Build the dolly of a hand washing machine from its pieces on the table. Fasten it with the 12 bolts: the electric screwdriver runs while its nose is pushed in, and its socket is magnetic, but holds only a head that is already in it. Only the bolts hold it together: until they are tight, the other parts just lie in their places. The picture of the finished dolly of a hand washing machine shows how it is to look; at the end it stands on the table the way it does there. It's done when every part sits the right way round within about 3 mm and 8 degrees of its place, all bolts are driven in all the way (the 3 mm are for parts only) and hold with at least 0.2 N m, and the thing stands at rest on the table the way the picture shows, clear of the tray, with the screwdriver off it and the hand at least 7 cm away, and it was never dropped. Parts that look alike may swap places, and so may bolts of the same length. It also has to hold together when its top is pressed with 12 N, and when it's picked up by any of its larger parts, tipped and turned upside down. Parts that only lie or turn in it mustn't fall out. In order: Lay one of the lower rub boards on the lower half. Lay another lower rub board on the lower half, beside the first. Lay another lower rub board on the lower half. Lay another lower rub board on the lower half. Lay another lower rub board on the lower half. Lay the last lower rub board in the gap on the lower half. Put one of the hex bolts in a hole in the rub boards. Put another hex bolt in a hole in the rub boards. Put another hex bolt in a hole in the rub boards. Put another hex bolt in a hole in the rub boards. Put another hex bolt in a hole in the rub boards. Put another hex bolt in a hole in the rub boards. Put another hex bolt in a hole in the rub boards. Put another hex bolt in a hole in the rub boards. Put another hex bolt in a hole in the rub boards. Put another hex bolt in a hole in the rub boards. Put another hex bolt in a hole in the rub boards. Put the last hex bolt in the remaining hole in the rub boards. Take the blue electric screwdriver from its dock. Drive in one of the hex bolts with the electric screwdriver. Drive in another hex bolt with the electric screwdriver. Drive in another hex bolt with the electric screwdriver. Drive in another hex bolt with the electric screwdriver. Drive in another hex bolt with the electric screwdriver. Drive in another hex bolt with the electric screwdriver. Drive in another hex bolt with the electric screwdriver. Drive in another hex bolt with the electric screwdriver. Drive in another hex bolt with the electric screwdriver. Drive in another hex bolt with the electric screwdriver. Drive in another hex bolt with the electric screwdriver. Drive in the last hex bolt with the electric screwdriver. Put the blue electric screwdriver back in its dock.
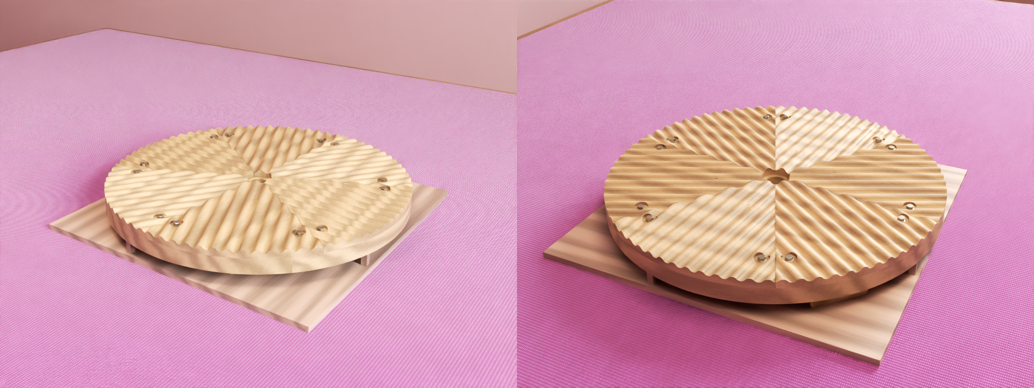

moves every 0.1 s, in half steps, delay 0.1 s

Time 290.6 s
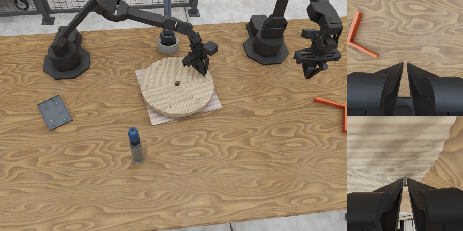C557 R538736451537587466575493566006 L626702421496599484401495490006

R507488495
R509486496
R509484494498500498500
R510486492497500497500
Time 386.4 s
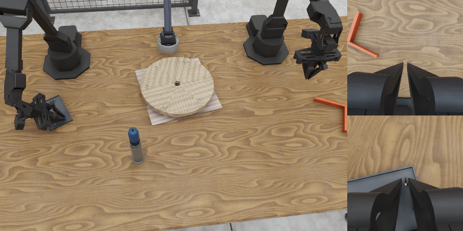C557 R398745400556581518531500405010 L626702421496599484401495490006

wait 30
R503498497
R503486495496498501500
R504468491492496500500
R522448490482484500500
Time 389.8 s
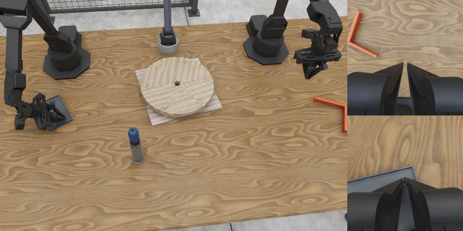C557 R398745400556580519531500405006 L626702421496599484401495490006

R545428489472468498500
R578420490458444495500
R606420494446426493500
R625428500439414491500
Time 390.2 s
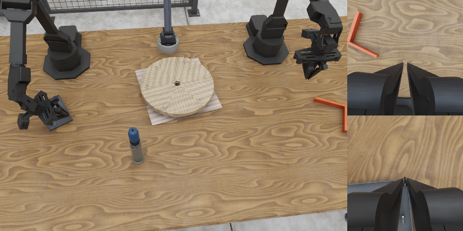C557 R407737400554582519553484417006 L626702421496599484401495490006

R636434506437408489500
R640440513435408486500
R643444522438408485500
R640450536438408483500
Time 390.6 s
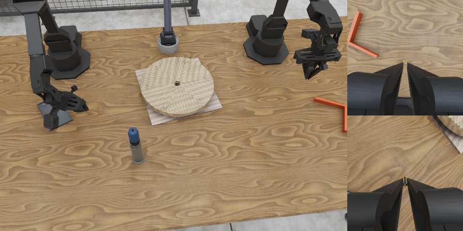C557 R428730404549585520584460463006 L626702421496599484401495490006

R635458547441408481500
R631464558443408480500
R629466566443410478500
R625468578446412476500
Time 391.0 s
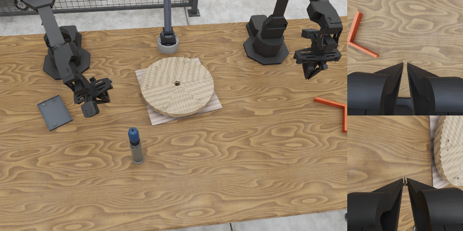C557 R449727413547586521583449523006 L626702421496599484401495490006

R621470587446414474500
R612470597449416473500
R607468604451416471500
R600470609453416472500
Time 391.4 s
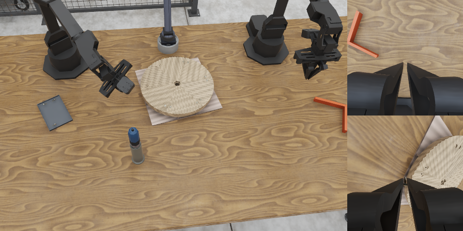C557 R467726428547586521552454572006 L626702421496599484401495490006

R592476614453418472500
R585488620455420470500
R578498625457422470500
R568506623461424471500
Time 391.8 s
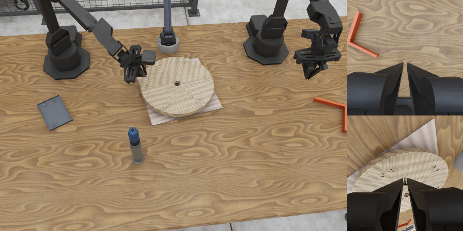C557 R481726448549584523505471595006 L626702421496599484401495490006

R559512619463430472500
R545516597470444477500
R533514575479460483500
R521508545488478489500
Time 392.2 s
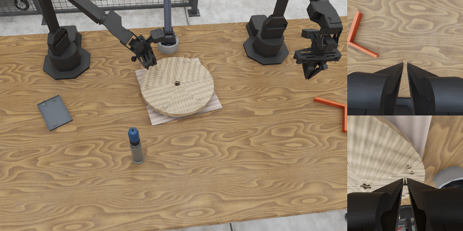C557 R489728465551582526468490594006 L626702421496599484401495490006

R512502521493490492500
hold
hold
hold
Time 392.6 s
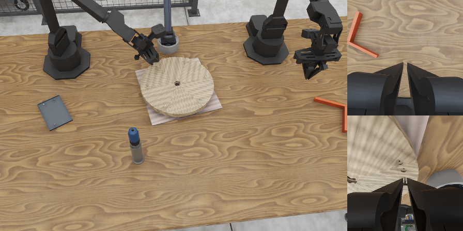C557 R490729468551582526463493593006 L626702421496599484401495490006

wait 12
R504496499
R504502499
R503508497498500498500
R503514495
R503516495497500497500
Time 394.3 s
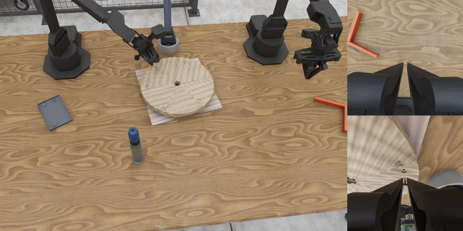C557 R490730467551582526463494593006 L626702421496599484401495490006

R503516495
R503512495
R503508497
R502504498
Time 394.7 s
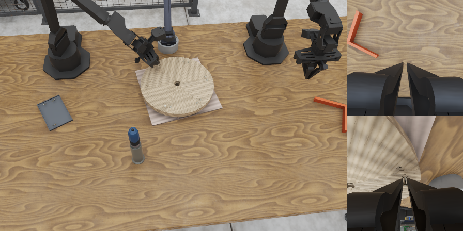C557 R490733467552582525462495592006 L626702421496599484401495490006

R502504498500502500500
R504500499
R508496500502502498500
R510492500
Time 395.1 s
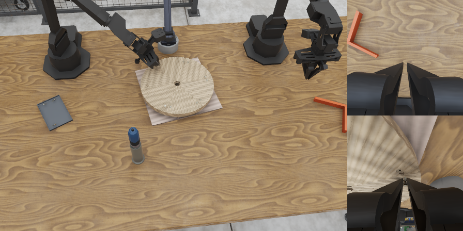C557 R490734467551582526463494593006 L626702421496599484401495490006

R512492501
R512492502502502498500
R512492502
R510494502
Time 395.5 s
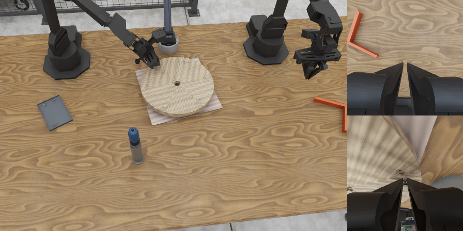C557 R490734467551582526463494593006 L626702421496599484401495490006

R506498501
R502500500
R500502500
hold
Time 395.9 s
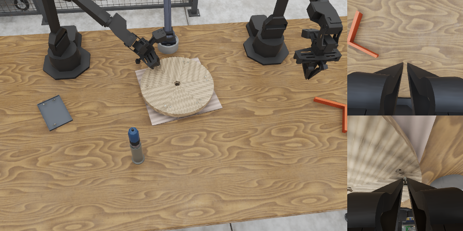C557 R491735467552582526464493593006 L626702421496599484401495490006

R498502500500500500500
hold
hold
hold
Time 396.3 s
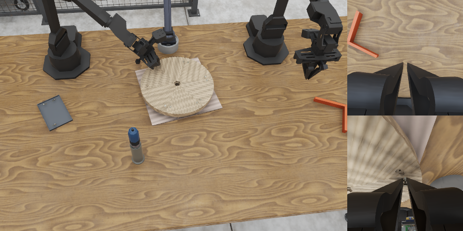C557 R491735467552581526464493593006 L626702421496599484401495490006

hold
hold
hold
hold
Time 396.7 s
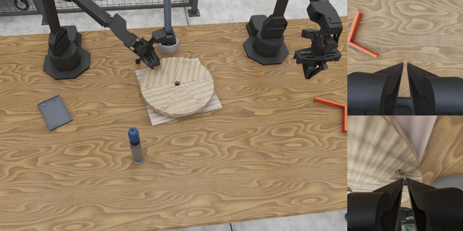C557 R491735467552581526464493593006 L626702421496599484401495490006

hold
hold
hold
hold
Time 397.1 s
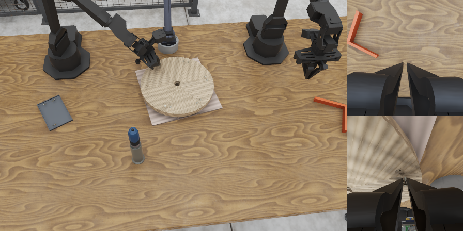C557 R491735467552581526464493593006 L626702421496599484401495490006

hold
hold
hold
hold
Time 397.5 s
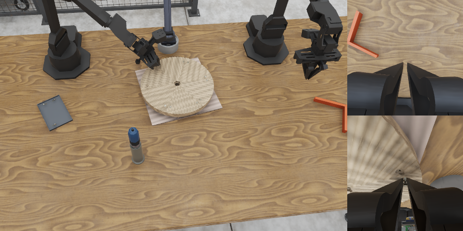C557 R491735467552581526464493593006 L626702421496599484401495490006

hold
R498500500498500500514
R498500500498500500504
hold
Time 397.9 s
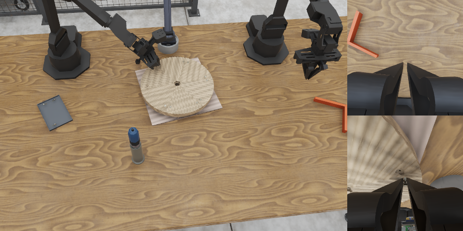C557 R490735467552582526464493593012 L626702421496599484401495490006

hold
R502496500
R506484499499500496500
R509466498499500494500
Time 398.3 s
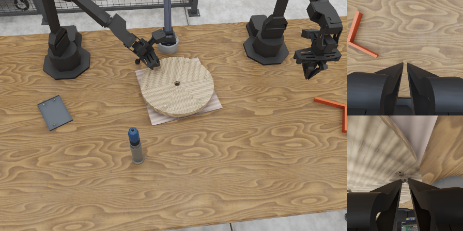C557 R490735467552582526464493593010 L626702421496599484401495490006

R508450493
R503434484498500491490
R495422458491498492500
R484422429487498493500
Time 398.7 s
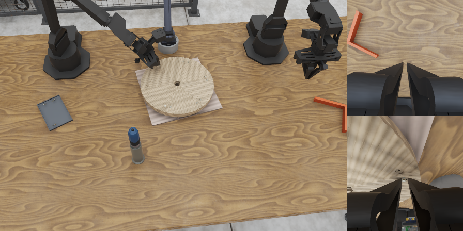C557 R490732466551582526464493593005 L626702421496599484401495490006

R470430400480498496500
R459442377476498499500
R445454366473498502500
R435462362474498505500
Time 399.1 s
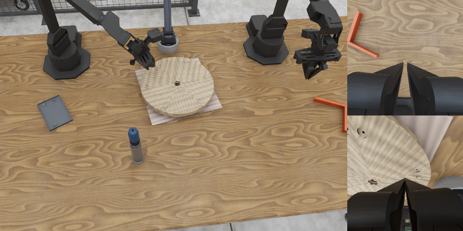C557 R485726454550584521462499593000 L626702421496599484401495490006

R426474366476498507500
R418486368479496510500
R410490375481498512500
R403494379481498512500
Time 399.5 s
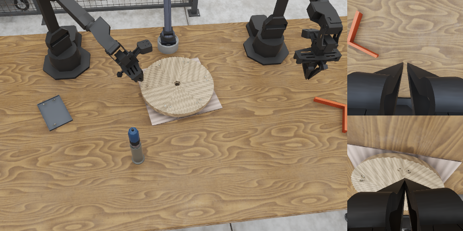C557 R471725431544589511460508591000 L626702421496599484401495490006

R399498387483498515500
R394500392485498515500
R388504401486498516500
R378506409488498518500
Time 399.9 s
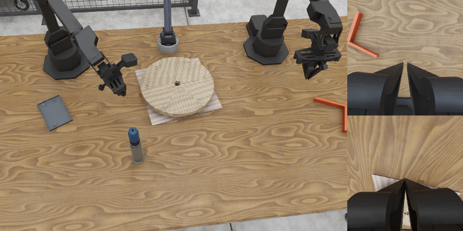C557 R454726413535593504458512590000 L626702421496599484401495490006

R372510418490498518500
R369512425492498519500
R365518434494498519500
R363524444498498520500
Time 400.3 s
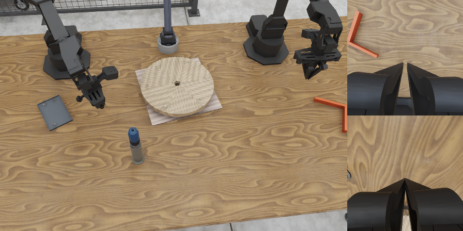C557 R434730401525597500455511589000 L626702421496599484401495490006

R357528453498500520500
R353532463500500518500
R354534473500500518500
R362536485503500517500
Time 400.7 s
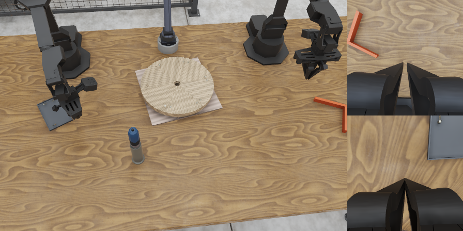C557 R414734394516599500453508588000 L626702421496599484401495490006

R387534492503500515500
R416530499502500511500
R451520500
R476510499
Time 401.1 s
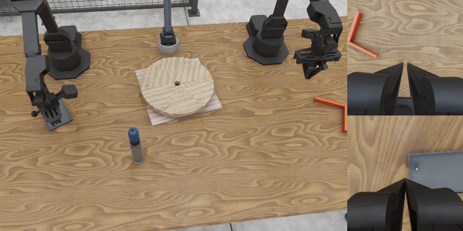C557 R393740393507600502453502588000 L626702421496599484401495490006

hold
hold
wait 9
R498500498
R498504498
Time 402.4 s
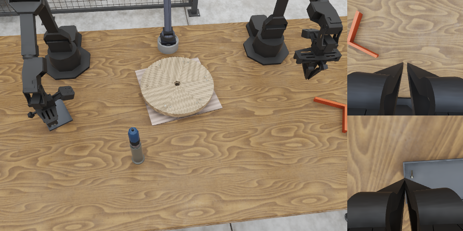C557 R392741393506600502453501588000 L626702421496599484401495490006

R497512497
R497520495498500502500
R495522495
R497520495
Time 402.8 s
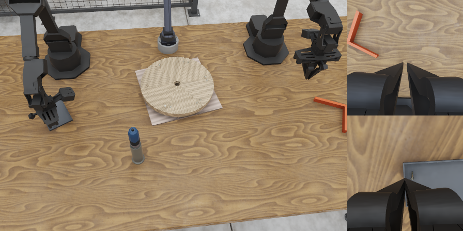C557 R392744393506600502453501588000 L626702421496599484401495490006

R497514497
R497510497
R497500497
R495492497496500501500
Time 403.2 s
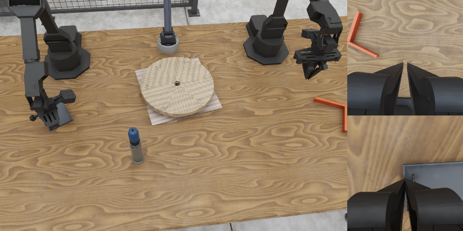C557 R391746393506600502453501588000 L626702421496599484401495490006

R495486497494500501500
R494486501
R491484502
R489482502
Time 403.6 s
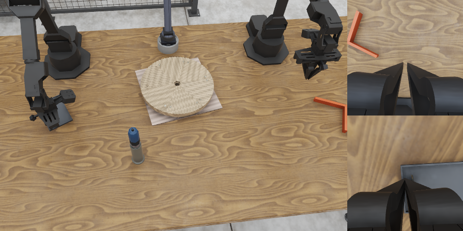C557 R391747394506600502453501588000 L626702421496599484401495490006

R489484504
R491484504
R491484504
R493484503
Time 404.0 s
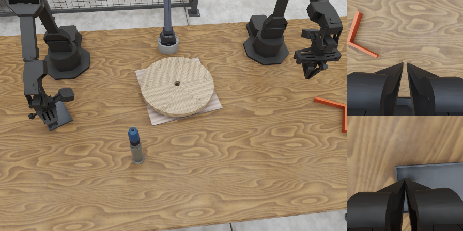C557 R389747396506600502453501588000 L626702421496599484401495490006

R494478499
R498472491
R501462488
R505454487
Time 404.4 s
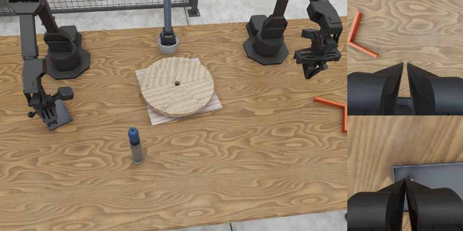C557 R389746396506600502453501588000 L626702421496599484401495490006

R505450485
R507452485
R505458487
hold
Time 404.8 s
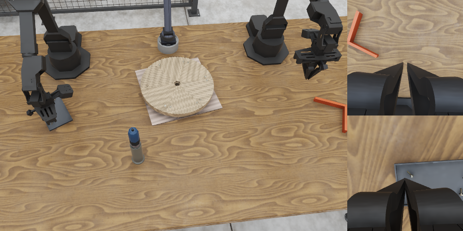C557 R390742396506600502453501588000 L626702421496599484401495490006

hold
hold
hold
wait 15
R498480491491498504514
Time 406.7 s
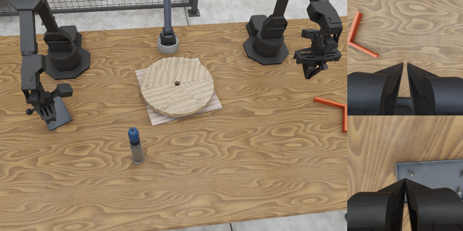C557 R390741396506600502453501588000 L626702421496599484401495490006

R490480498485492513510
R480482508476480528500
R468484516462462545500
R466486517450444555500
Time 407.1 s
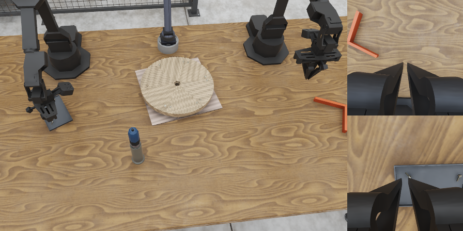C557 R387740398493600494446502584010 L626702421496599484401495490006

R477490513442428553500
R493496513444422543500
R508502510457428528500
R517502508470444514500
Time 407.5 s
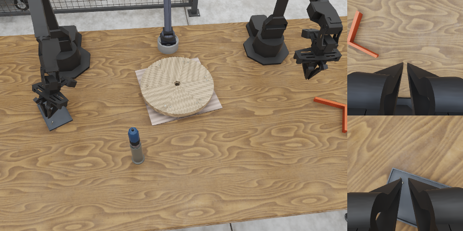C557 R384741401477589461418504557010 L626702421496599484401495490006

R514498503484466507500
R508494500
hold
hold
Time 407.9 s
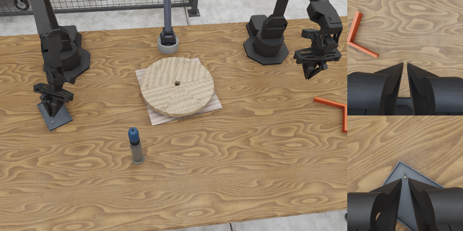C557 R385742402481587454411504545010 L626702421496599484401495490006

hold
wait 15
R502492490496498501500
R499498484497496503500
R495506474
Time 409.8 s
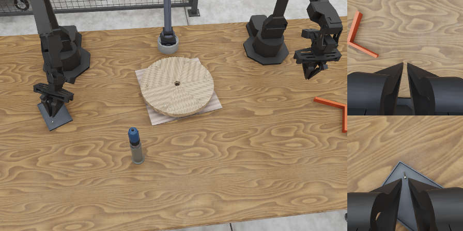C557 R385743401480586453410503544010 L626702421496599484401495490006

R493514468497496503500
R491514465
R494512472
R496512481
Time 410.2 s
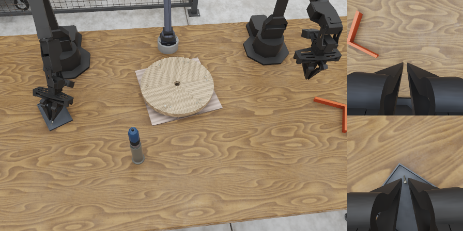C557 R383746398479586453410502543010 L626702421496599484401495490006

R498512491498498500500
R499510496
R498508500
hold
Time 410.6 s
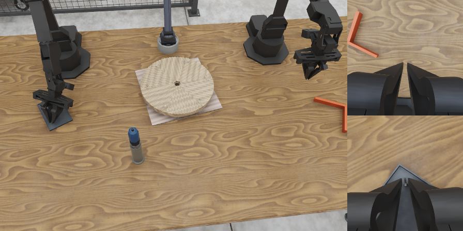C557 R383748398480586453410502543010 L626702421496599484401495490006

R500502500
hold
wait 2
R500502500500500500490
hold
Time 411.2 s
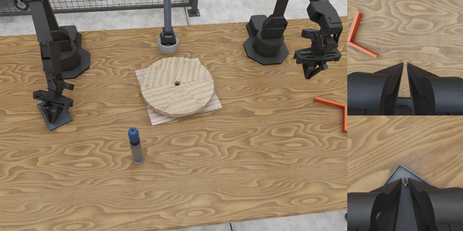C557 R383748397480586452410502543010 L626702421496599484401495490006

hold
R498502502
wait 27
R498500502
R501486496498502500500
R506468489495502497500
